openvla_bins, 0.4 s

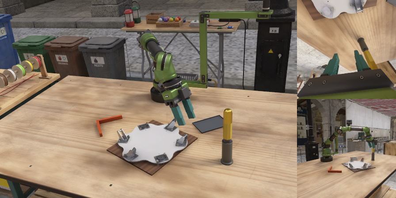R 136 71 1103, 37 92 16, 69 -39 61, 48. Camera 783, -10 -89 -45

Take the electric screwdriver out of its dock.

181 94 107 120 199 151 131
